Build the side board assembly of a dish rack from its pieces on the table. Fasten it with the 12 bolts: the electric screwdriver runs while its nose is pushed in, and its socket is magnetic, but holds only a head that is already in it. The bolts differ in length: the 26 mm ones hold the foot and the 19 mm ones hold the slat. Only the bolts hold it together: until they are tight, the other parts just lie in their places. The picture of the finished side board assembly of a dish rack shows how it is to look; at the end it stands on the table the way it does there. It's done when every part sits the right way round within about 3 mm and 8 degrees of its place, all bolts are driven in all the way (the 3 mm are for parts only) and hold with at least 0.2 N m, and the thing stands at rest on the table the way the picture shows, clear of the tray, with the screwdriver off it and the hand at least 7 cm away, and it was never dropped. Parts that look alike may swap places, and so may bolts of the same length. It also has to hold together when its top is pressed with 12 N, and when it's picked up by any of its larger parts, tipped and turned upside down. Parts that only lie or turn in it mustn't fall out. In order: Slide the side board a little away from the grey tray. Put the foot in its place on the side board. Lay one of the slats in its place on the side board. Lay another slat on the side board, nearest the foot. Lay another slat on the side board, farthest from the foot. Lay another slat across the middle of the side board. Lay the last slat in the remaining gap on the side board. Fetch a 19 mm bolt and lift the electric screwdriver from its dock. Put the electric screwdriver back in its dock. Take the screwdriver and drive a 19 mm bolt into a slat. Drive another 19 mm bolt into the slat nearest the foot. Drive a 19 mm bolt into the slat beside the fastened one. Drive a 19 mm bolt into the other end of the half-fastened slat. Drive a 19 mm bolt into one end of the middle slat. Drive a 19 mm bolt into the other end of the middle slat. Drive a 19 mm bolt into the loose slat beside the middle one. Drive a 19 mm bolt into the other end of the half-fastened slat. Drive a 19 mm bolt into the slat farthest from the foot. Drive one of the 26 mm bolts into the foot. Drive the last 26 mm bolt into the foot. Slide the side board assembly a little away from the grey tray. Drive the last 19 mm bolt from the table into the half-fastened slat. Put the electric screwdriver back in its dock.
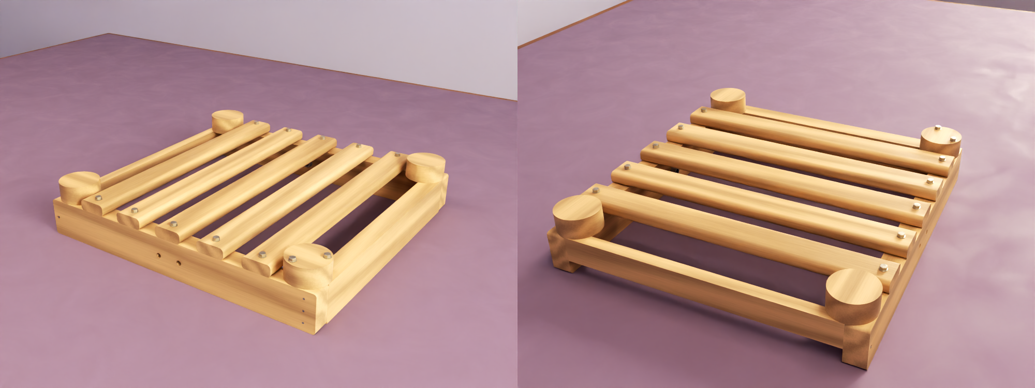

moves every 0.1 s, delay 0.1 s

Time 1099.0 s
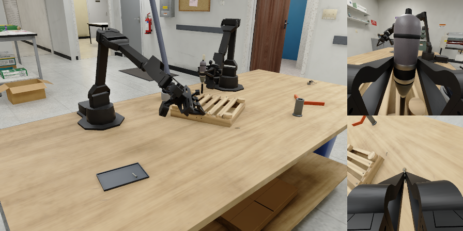C523 R528601488568570523505527404002 L540588615444489418417501556035

L500507500
L500508500
hold
hold
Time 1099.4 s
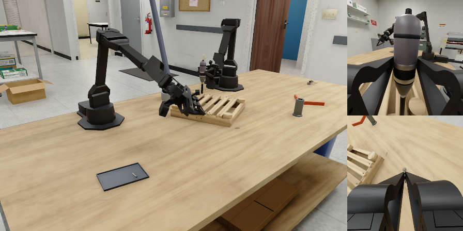C523 R528601488568570523505527404002 L540588615444489418417501556035

L500508500
L500508500
hold
hold
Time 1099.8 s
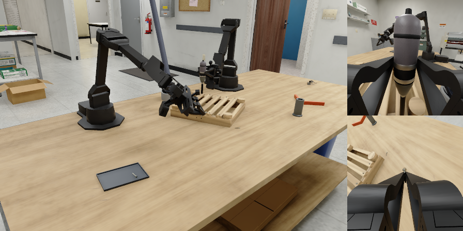C523 R528601488568570523505527404002 L540588615444489418417501556035

hold
hold
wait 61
R505478503497499494500 L500502500501500499500
R510475508497498492500 L500495499499500501500
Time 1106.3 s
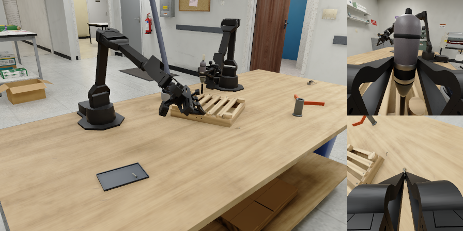C523 R528601488568570523506527404002 L540588615444489418417501556035

R521470518497497486500 L501491498498499503500
R532465530497495481500 L503488496499498505500
R541465540498494476500 L507487493502498508500
R546469548499494474500 L510488489505498512500
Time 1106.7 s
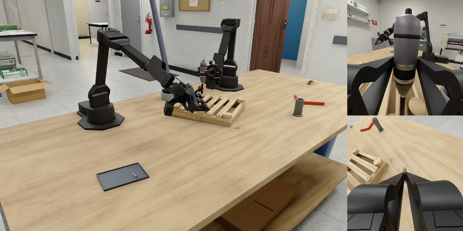C523 R536596495576560526514523404002 L540588614445488417417498556035

R548471552500495473500 L514492485508498515500
R549471555500497473500 L516498482511498517500
R550471554500500474500 L517499481512499518500
R551468553499503474500 L518499481512499519500
